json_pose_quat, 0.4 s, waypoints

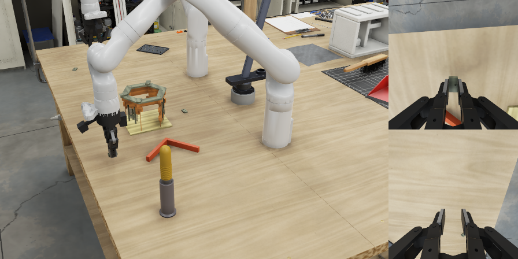R 503 -401 179, -1 1 -100, 100 8 -1, 30. L 615 222 59, 0 0 -100, -6 -100 0, 15. Camera 864 1395 827, -36 -78 -51, -91 42 0
{"right": {"position": [0.503, -0.401, 0.179], "rotation": [0.006, -0.679, -0.734, 0.001], "gripper": 0.030}, "left": {"position": [0.615, 0.222, 0.059], "rotation": [0.001, -0.999, 0.032, 0.000], "gripper": 0.015}}

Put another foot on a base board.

{"right": {"position": [0.547, -0.553, 0.128], "rotation": [-0.002, -0.827, -0.563, -0.002]}, "left": {"position": [0.529, 0.163, 0.174], "rotation": [0.002, -0.964, 0.267, 0.002], "gripper": 0.000}}
